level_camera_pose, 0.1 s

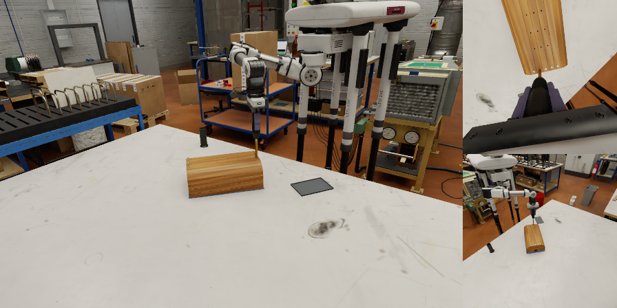R 78 402 1114, 0 100 0, -15 0 99, 31. Base. Camera 661, -2 42 90, 100 5 0
R520600529500600500485500599031 B500500500

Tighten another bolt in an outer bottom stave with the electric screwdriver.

R519601529499600500485500599000
